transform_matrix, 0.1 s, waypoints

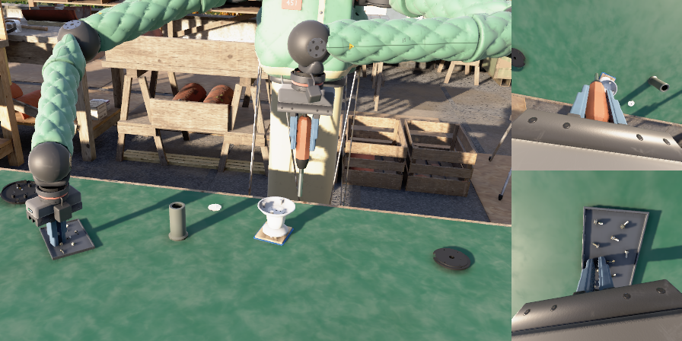R 869 -487 16, -6 -10 -99, -88 48 0, 8. L 783 69 283, 0 0 -100, 0 -100 0, 29. Base. Camera 1753 144 668, -89 -16 -42, -19 98 3
right matrix: -0.478 -0.876 -0.059 0.869 -0.870 0.482 -0.103 -0.487 0.119 0.001 -0.993 0.016; gripper: 0.008
left matrix: 1.000 0.004 0.000 0.783 0.004 -1.000 0.004 0.069 0.000 -0.004 -1.000 0.283; gripper: 0.029
base: 0.000 0.000 0.000

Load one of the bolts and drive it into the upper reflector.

right gripper: 0.000
left matrix: 1.000 0.004 0.000 0.782 0.004 -1.000 0.005 0.069 0.000 -0.005 -1.000 0.284; gripper: 0.000
base: 0.000 -0.001 0.000
